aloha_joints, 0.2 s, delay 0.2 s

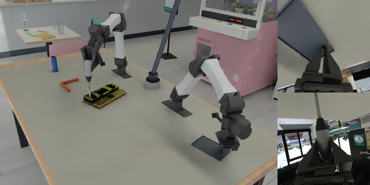R joints 37 7 94 19 90 0, 451 -1 215, 68 53 -51, -61 79 0, 37. L joints -74 37 80 61 95 -20, 139 682 16, -8 5 -100, -81 58 9, 8. Camera 965 1171 723, -52 -72 -45, -82 58 3
[-1.289, 0.640, 1.401, 1.070, 1.660, -0.342, 0.11, 0.651, 0.123, 1.649, 0.330, 1.563, -0.003, 0.49]

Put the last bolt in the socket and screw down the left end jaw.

[-1.322, 0.661, 1.364, 1.108, 1.578, -0.377, 0.08, 0.651, 0.131, 1.649, 0.329, 1.562, -0.003, 0.36]
